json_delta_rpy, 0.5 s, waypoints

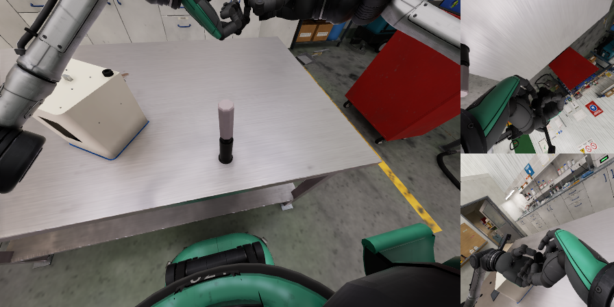R 564 -136 348, 0 97 -26, 100 2 8, 20, tips 17 22 107, 17 71 108, 7 44 74, -10 40 66, -21 39 59. L 564 -154 350, 0 -97 25, -9 25 96, 9, tips 18 -29 107, 18 -62 108, 7 -45 65, -10 -42 58, -21 -41 53. Base. Camera 169 -18 440, 51 -15 -85, -21 -98 5

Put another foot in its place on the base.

{"right": {"position": {"x": -0.1, "y": -0.4, "z": -0.4}, "grip": 0.20, "thumb": {"thumb_x": -0.1, "thumb_y": 0.1, "thumb_z": 0.0}, "index": {"index_x": 0.0, "index_y": -0.3, "index_z": 0.0}, "middle": {"middle_x": 0.0, "middle_y": 0.0, "middle_z": 0.1}, "ring": {"ring_x": 0.0, "ring_y": -0.3, "ring_z": -0.1}, "little": {"little_x": 0.5, "little_y": 0.0, "little_z": -0.4}}, "left": {"position": {"x": 0.7, "y": 6.4, "z": 0.0}, "grip": 0.07, "thumb": {"thumb_x": -0.2, "thumb_y": -1.3, "thumb_z": -1.4}, "index": {"index_x": 0.2, "index_y": 3.6, "index_z": -1.8}, "middle": {"middle_x": 0.0, "middle_y": 0.0, "middle_z": -0.1}, "ring": {"ring_x": 0.8, "ring_y": 0.5, "ring_z": 0.4}, "little": {"little_x": 0.6, "little_y": 0.7, "little_z": 0.6}}, "base": {"forward": 0.1, "left": 0.2, "turn_left": 0.0}}
